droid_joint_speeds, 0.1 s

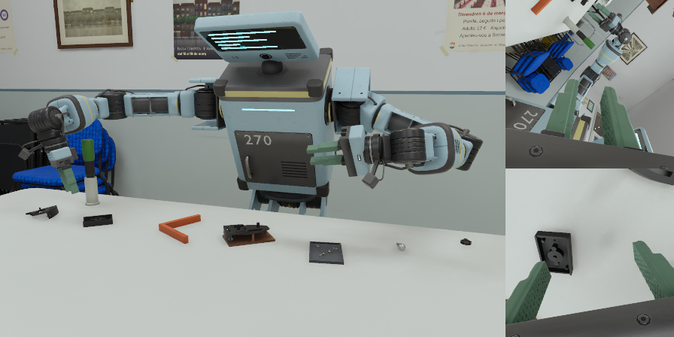R joints 118 77 -92 83 -75 88 41, 467 -518 96, -8 24 -97, -60 -79 -15, 85. L joints 76 63 -43 104 149 -65 -135, 463 199 234, -8 -98 -15, 49 -18 85, 24. Torso joints 359. Base. Camera 1408 363 397, -93 -31 -20, -32 95 0

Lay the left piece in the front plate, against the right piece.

[0.51, -0.20, -0.61, -1.14, 0.38, 0.32, 0.30, 0.23, 0.08, 0.03, 0.03, 0.05, 0.01, 0.01, 0.08, 0.78, -0.034, 0.000, 0.000, 0.00]
